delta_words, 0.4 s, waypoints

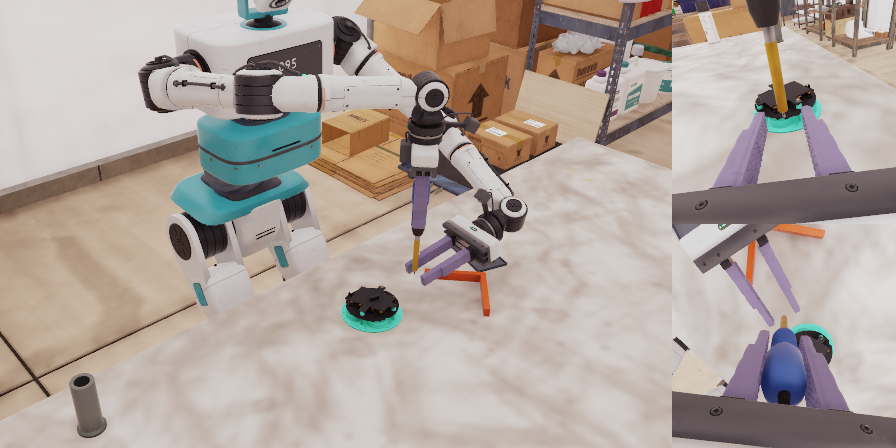R 170 714 1229, 0 100 0, -10 0 -100, 35. L 181 851 1234, -82 24 -52, -53 0 85, 41. Base. Camera 911, 1 51 86, 100 -1 0

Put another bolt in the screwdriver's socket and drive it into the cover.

R up 1 tipaway 0 close 10 L right 0 tipaway 0 open 57 B500500500
